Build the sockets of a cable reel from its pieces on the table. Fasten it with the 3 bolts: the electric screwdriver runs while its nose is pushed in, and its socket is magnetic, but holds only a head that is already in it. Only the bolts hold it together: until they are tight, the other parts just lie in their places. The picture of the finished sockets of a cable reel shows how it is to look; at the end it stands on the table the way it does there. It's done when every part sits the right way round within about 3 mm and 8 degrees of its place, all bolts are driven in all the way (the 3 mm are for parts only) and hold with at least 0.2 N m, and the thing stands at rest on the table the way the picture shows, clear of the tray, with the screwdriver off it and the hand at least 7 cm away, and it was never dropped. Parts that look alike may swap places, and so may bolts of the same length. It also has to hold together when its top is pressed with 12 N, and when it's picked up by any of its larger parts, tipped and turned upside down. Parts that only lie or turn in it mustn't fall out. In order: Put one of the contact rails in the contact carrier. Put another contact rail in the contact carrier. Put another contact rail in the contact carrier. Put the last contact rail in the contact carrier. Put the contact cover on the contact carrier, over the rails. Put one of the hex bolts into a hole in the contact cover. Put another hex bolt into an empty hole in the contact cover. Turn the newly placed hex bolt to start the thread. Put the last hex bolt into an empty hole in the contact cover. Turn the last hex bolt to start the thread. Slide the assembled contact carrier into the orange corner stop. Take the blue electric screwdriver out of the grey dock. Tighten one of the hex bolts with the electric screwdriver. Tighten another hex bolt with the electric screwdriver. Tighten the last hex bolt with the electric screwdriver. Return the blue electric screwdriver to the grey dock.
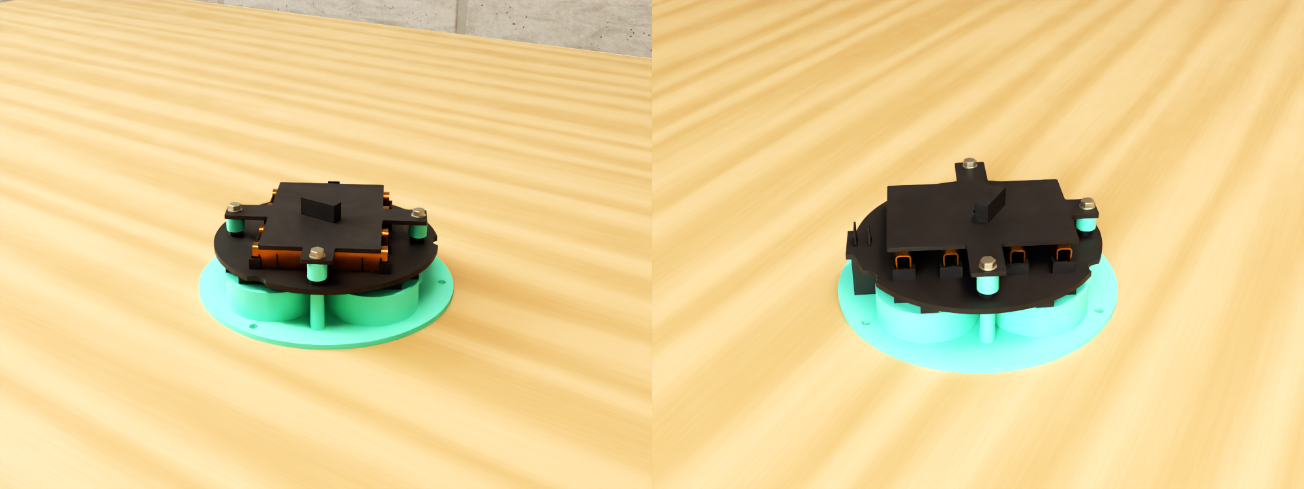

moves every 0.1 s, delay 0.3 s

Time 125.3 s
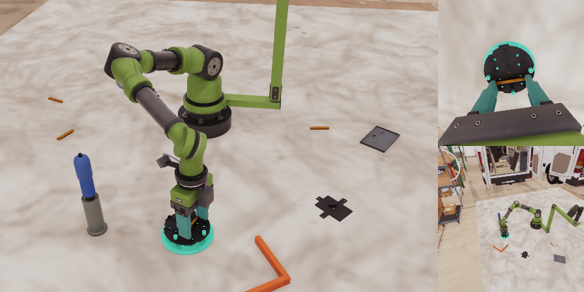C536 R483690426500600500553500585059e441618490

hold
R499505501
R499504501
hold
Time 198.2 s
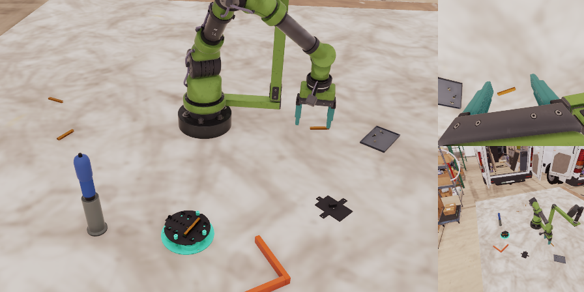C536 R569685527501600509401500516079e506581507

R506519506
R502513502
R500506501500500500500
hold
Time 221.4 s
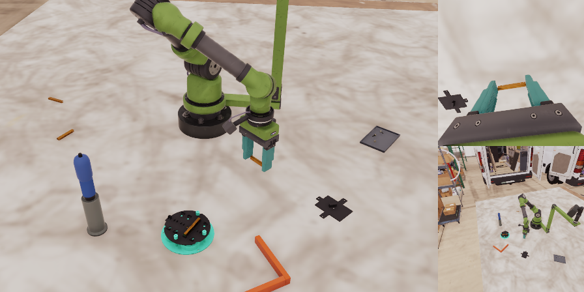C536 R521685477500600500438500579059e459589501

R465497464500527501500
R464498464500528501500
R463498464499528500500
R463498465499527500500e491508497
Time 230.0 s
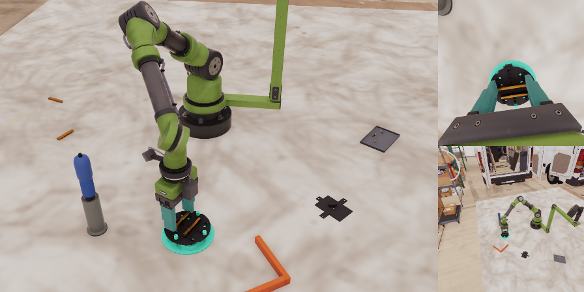C536 R475690432500600500552500585059e452596497

hold
hold
hold
Re515491500
hold
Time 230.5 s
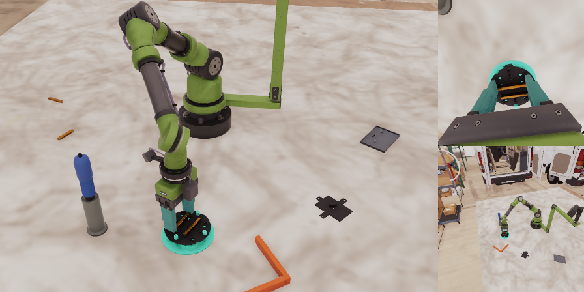C536 R475690432500600500552500585059e452596497

hold
hold
hold
hold
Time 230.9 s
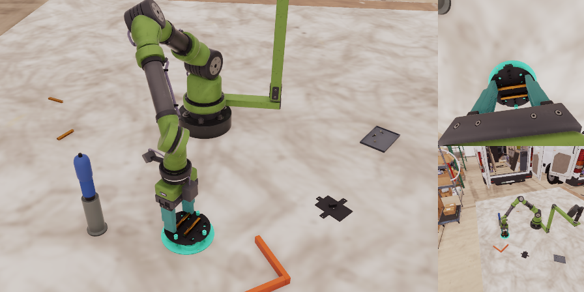C536 R475691432500600500552500585059e456594497

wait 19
R500499500
hold
R501499500
hold
R501501500
R500502500
R500503500
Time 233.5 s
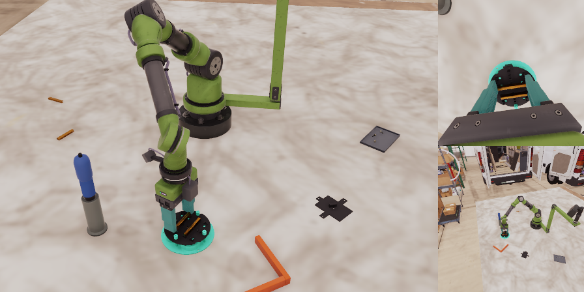C536 R475690432500600500552500585059e456594497

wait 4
Re512494499
hold
R500503500
hold
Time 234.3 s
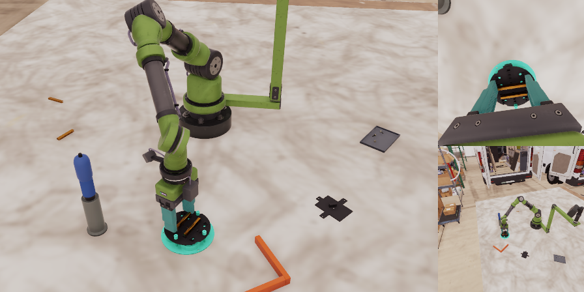C536 R475690432500600500552500585059e456594496

hold
hold
hold
hold
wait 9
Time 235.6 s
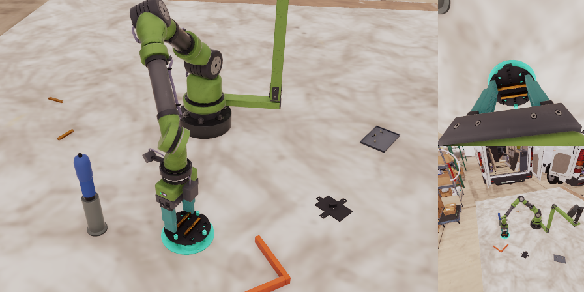C536 R475690432500600500553500585059e459593496

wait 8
R500499500
hold
R499500500
hold
R499502500
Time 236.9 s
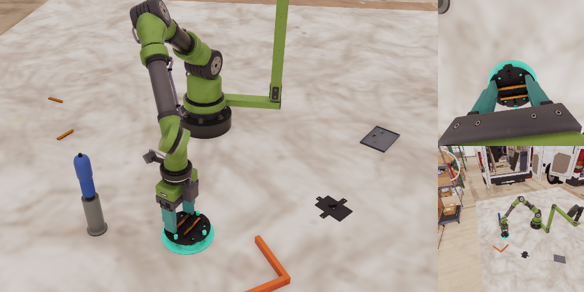C536 R475691432500600500552500585059e459593496

R500502500
R500502501
hold
hold
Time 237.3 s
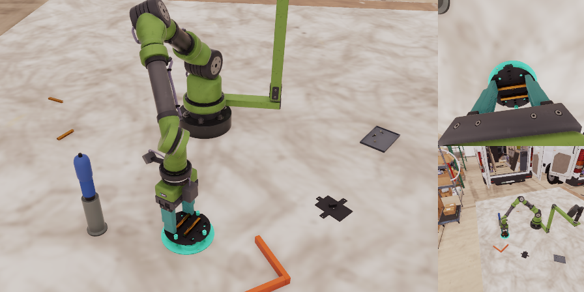C536 R475691432500600500552500585059e459593496

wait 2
Re510496498
hold
R500502501
hold
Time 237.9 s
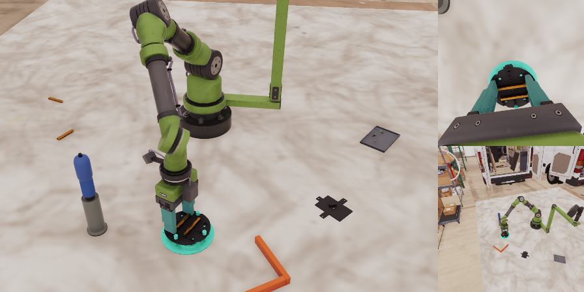C536 R475691432500600499552501585059e459593496

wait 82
R500502501500500500514
R500502501500500500506
hold
hold
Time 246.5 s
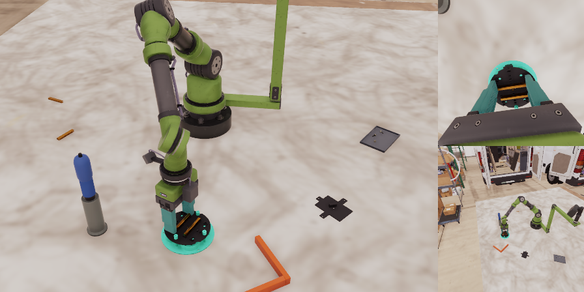C536 R475691432500600499552501585059e461592496

hold
hold
R500497500
R500491500
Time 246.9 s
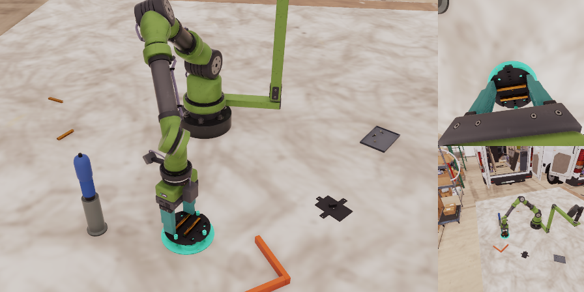C536 R475692432500600499552501585065e461592496

R494488505500500500514
R486491514
R477496524500500499500
R470499530
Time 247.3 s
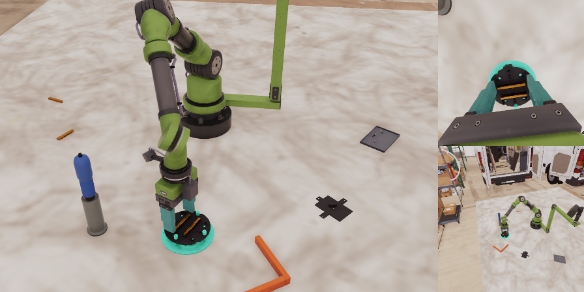C536 R475689432500600499552501585065e462591497

R466501534500501499500
R465502536
R464502537500500499500
R464501537500500499500
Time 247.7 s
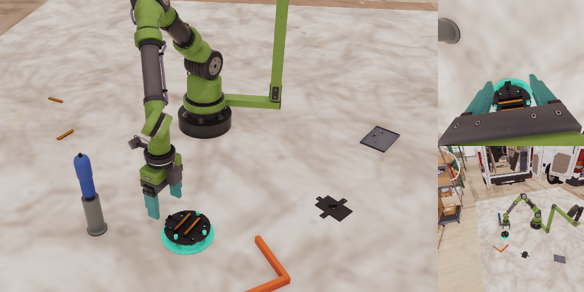C536 R464688443501600499552501585079e458586505

R465501536499501499500
R466501536
R465501536500500499500e501492519
R465502535e506492513
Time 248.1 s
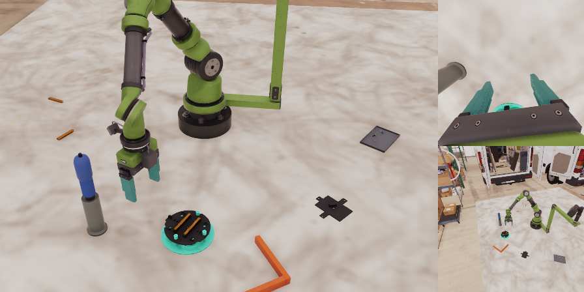C536 R449688458502600498553500585079e454581517

R466502535500500499500e507494510
R466501535e505495509
R465500536500501500500e503497507
R464501536500501499500e500499505
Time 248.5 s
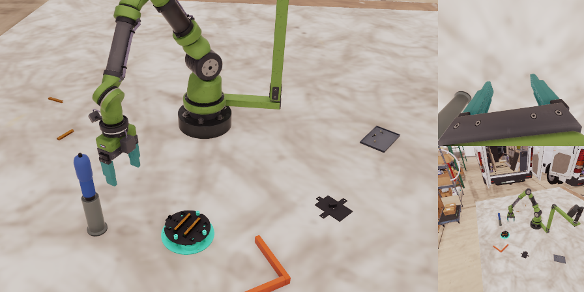C536 R436689472503600497553500585079e454578526

R464501535e497501503
R465501535500500499500e495502501
R465501536e493503500
R464501536499500500500e491505498
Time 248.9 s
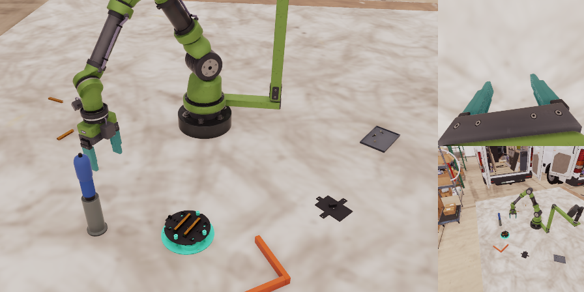C536 R419690489505600497554500584079e455576529

R464502536e489507496
R465502536500500499500e485509498
R466502536500500499500e483510498
R466501536e482512497
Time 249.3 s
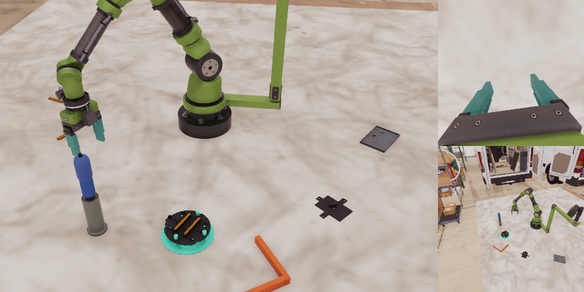C536 R406690503506600496555500584079e452578529

R466501535499501500500e481514497
R466501534499501499500e479516499
R469502531
R474503526
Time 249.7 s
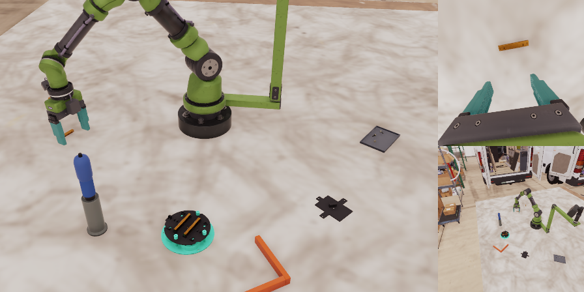C536 R389691520507600495555500584079e445582528

R482506518
R491509509
R497509502
R500505500
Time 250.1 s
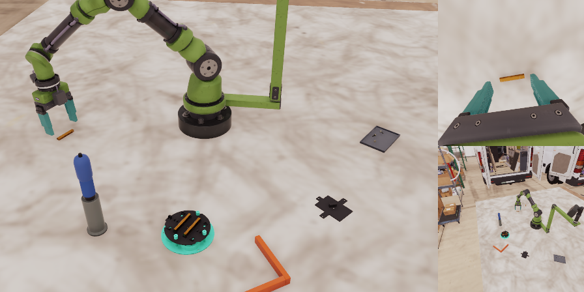C536 R377692532508599494556500583079e436589530

R500501500
hold
hold
hold
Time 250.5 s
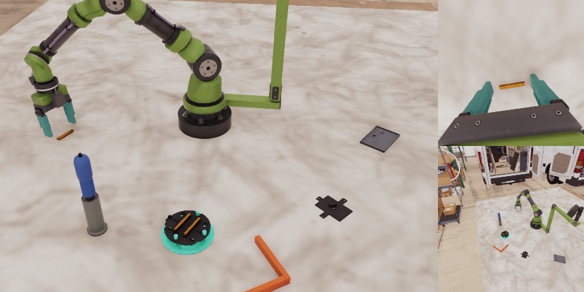C536 R376695534508599494555500583079e433591530

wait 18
R500501500500500500494
R501504499
R502507499
R502507499500500500504
R501506500
R500505500
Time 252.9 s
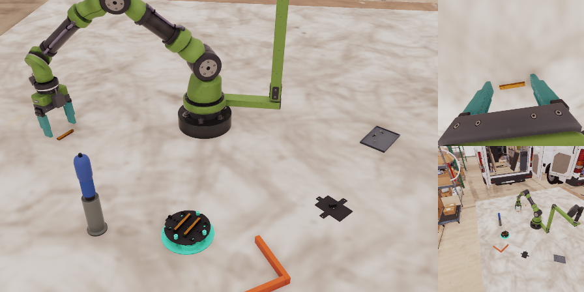C536 R376695533508600494556500583079e433591530

R500504500
R500503500
R500503500
hold
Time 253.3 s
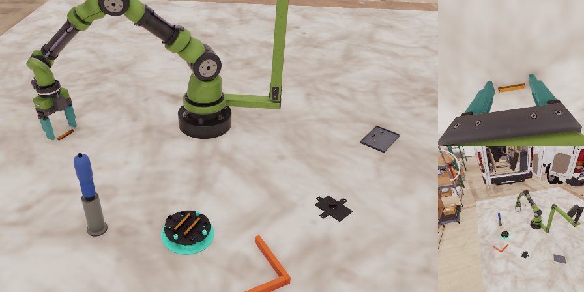C536 R376698533508600494556500583073e432592530

R500502499500500500460
R500502499500500500460
R500502499500500500460
hold
hold
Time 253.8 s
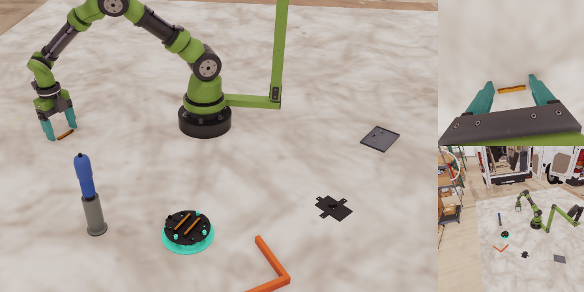C536 R376699533508600494556500583073e432592530

R500502499500500499460
R500502499500500500490
R500502499500499500490
R500502499500499500490
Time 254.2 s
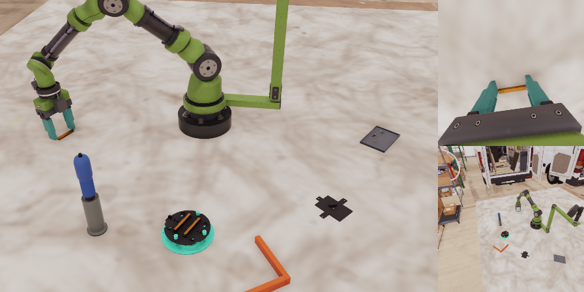C536 R376699533508600495556500583059e432592530

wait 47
R500501499500500500500
R500498499502500503500
R500494499505500508500
R501491499509500514500
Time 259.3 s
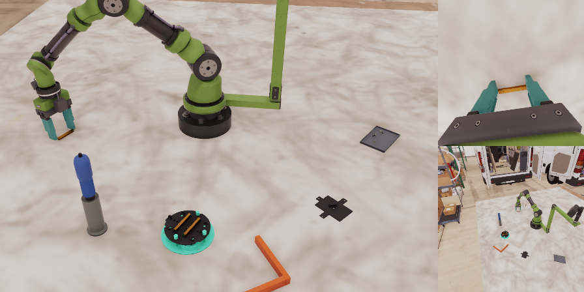C536 R376699533508600495555500583059e432592530

R501491499513500518500
R501493499516500522500
R501495499517500524500
R501496499517500525500
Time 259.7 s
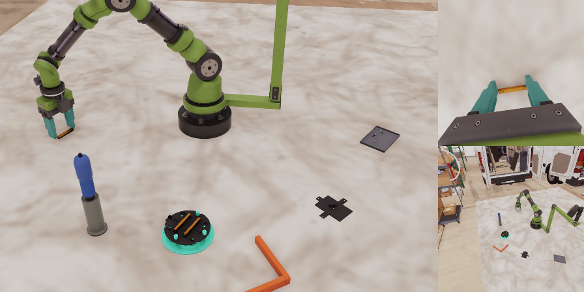C536 R376697533497600502555500583059e437588527

R502497499517500525500
R501496499517500526500
R501496498517500526500
R500496497516500525500
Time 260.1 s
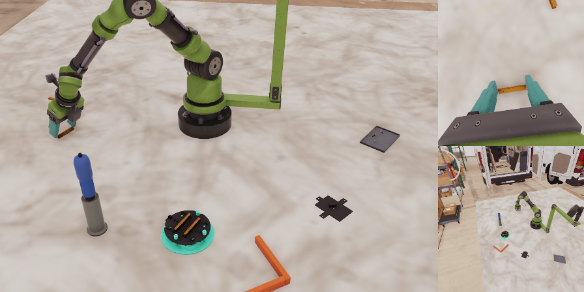C536 R377694533464590525555499583059e451586510

R500496498516500524500
R501498498514500521500
R501499499511500517500
R501502500508500512500
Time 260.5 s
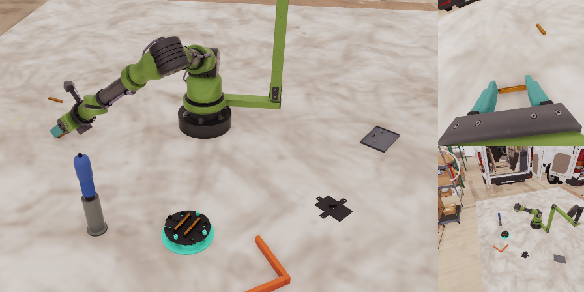C536 R378693532433559545556500583059e470610480

R501505500505500506500
R500504501502500502500
hold
R500501500
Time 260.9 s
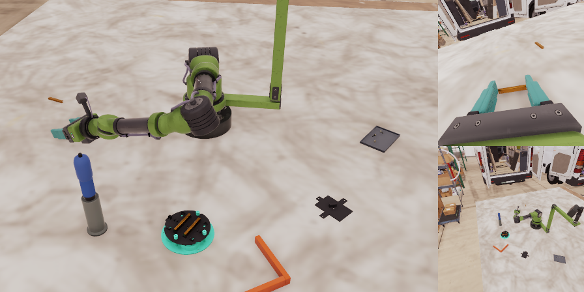C536 R378693531422535552556500583059e487642469

hold
hold
hold
hold
hold
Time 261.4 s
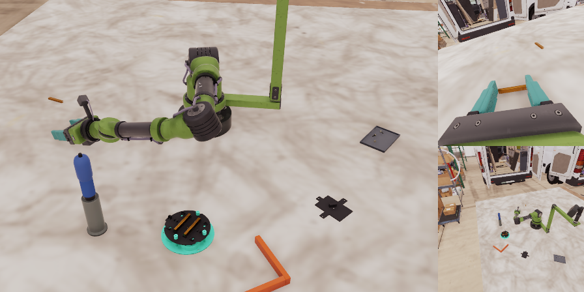C536 R378694531422534552556500583059e488646469

R500501500
R500502500
R500502500
R500502500
R500502500
R500503500
R500504500
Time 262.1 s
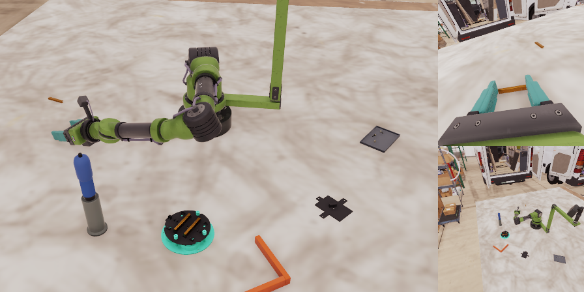C536 R378694531422534552556500583059e488647469

R500500500
hold
hold
hold
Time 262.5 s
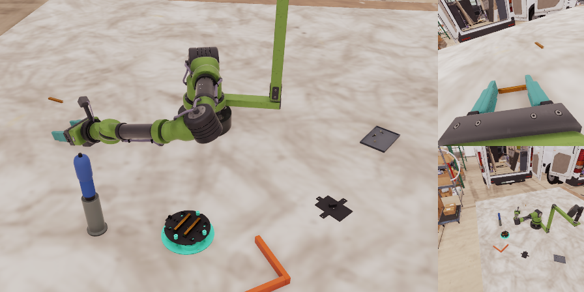C536 R378694531422533552556500583059e488648469

hold
hold
R500500500500500500519
hold
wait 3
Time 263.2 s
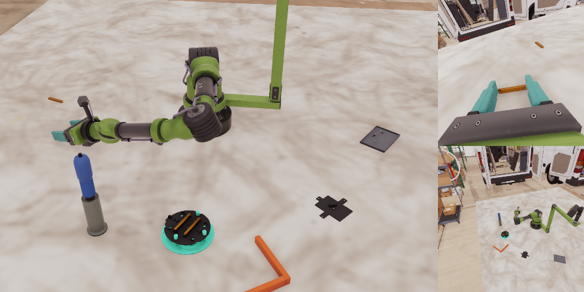C536 R378694531422534552556500583059e488647469

hold
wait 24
R500500500499500499500
R500500500497500496500
R500499500495500492500
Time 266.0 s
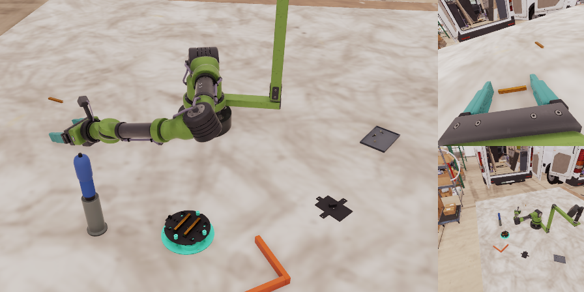C536 R378694531422534552556500583078e488647469

R500499500491500486500
R501499500488500481500
R501500500486500478500
R500502500484500477500
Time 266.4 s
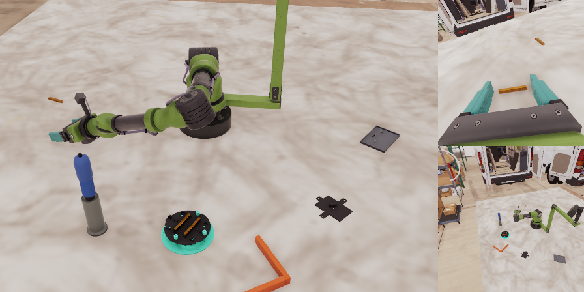C536 R378694531424541551556500583078e484638470

R500503499483500476500
R500502499483500475500e455444578
R500501499483500475500
R500501500483500475500e465481564
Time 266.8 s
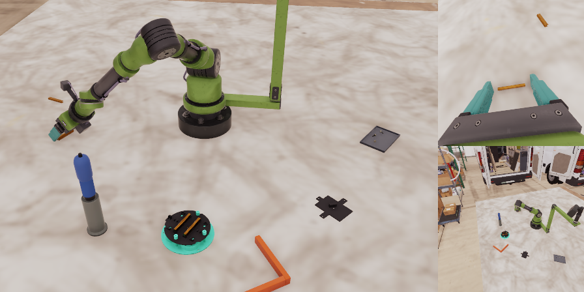C536 R378695532442571540556499583078e465602486

R500501500484500477500
R500502500485500478500
R500503500487500483500
R501504500491500488500e483509514
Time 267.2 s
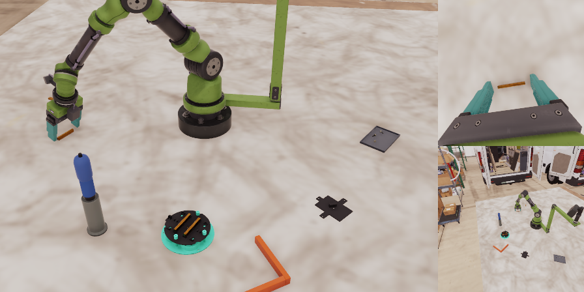C536 R378695531472594520556499583078e448585516

R501504500495500493500
R500504501498501497460e495506496
R500502501500501499460
R500501500500500500460
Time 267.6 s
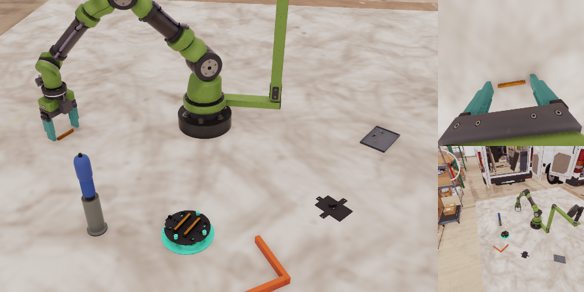C536 R378696531497600502555500583078e438587528

hold
R500501501500500500460
R501500501500500500460
R501500501500500500490
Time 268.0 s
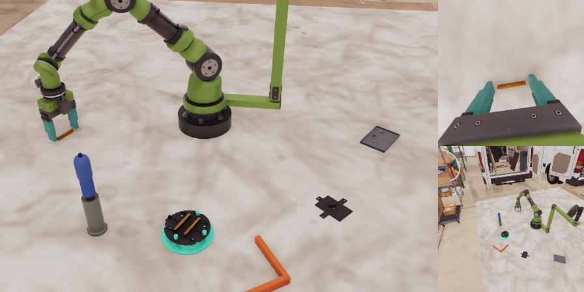C536 R378697531500600500556500583073e437589527

R500500500500500500490
R499500499500500500490
hold
R500500500
hold
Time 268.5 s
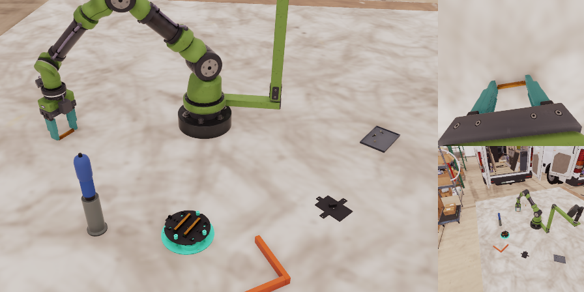C536 R379697532500600500556500583059e437589527

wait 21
R500499500
R501494500
R502488498
R508485491
R515485484
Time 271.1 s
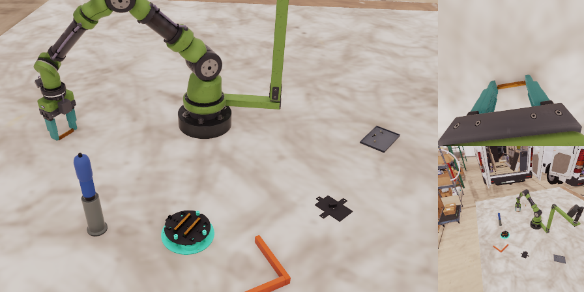C536 R378697531500600500556500583059e437589527

R524491475
R531496468
R534498464501499500500
R535497464
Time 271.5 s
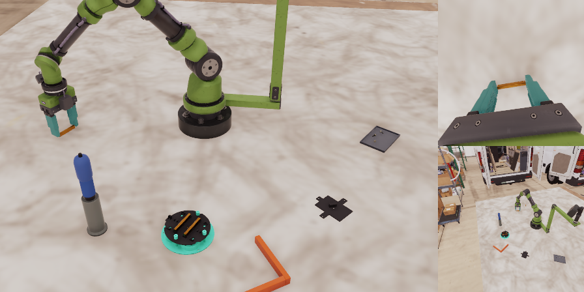C536 R382691528499600500556501583059e442585526

R535498464
R534498464
R534498464499499499500
R534498464
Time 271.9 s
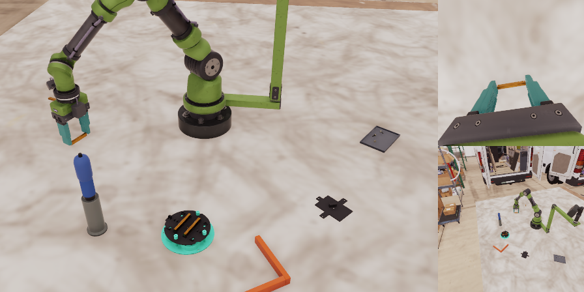C536 R396690513499600501555500583059e452580522

R535497464
R535497464e521497490
R535498464
R535498464
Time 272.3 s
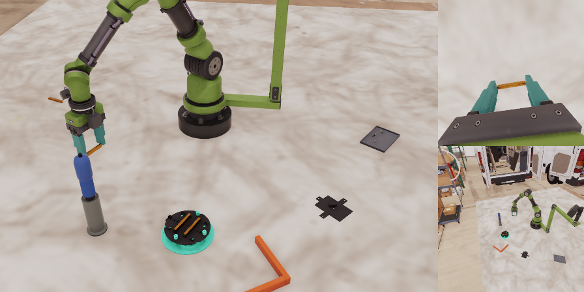C536 R410689498499600500554500584059e461577519

R535498464500499500500
R534497463
R534498464
R535498464
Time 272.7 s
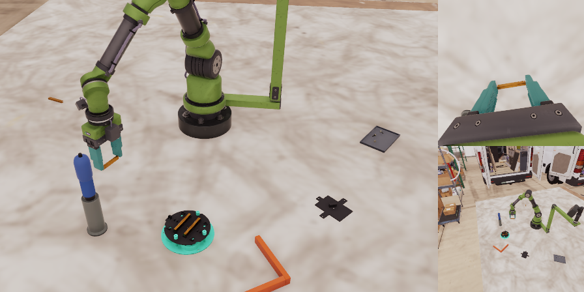C536 R423688484499600500554500584059e470576516

R535498464
R534498464
R534498464500499499500
R534498464
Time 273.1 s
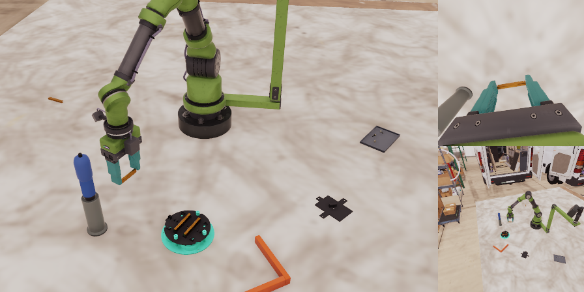C536 R438687469499600500554500584059e476577511

R534498464
R534498464
R531498467
R527499472
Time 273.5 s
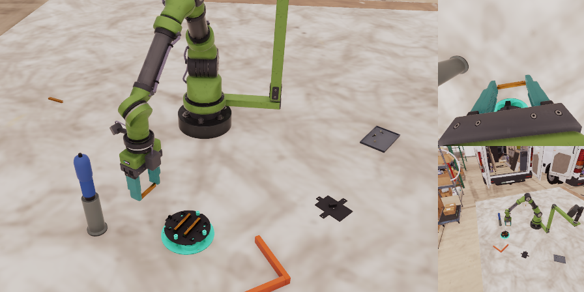C536 R454686451500600500553500585059e481580505

R520502480499499500500
R513506486e509508490
R506507492
R502506498
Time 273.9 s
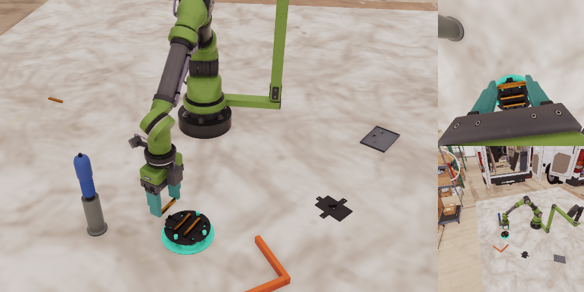C536 R466685439500600500553500585059e486584499

R500504500
R500504500
R500503500
hold
